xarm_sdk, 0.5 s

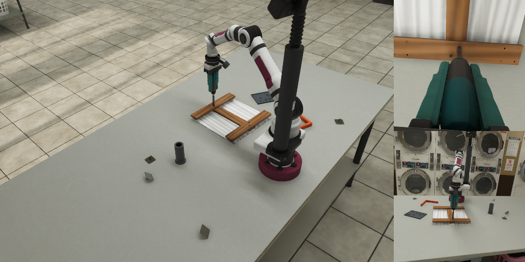R 473 -135 134, 0 0 -100, 10 99 0, 27. Camera -442 906 975, 55 -55 -62, -73 -68 -5
arm.set_servo_cartesian([472.9, -134.8, 134.4, -179.8, 0.0, 174.1])
arm.set_gripper_position(288)

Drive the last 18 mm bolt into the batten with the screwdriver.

arm.set_servo_cartesian([471.2, -144.5, 135.4, -184.8, 0.2, 173.9])
arm.set_gripper_position(1)
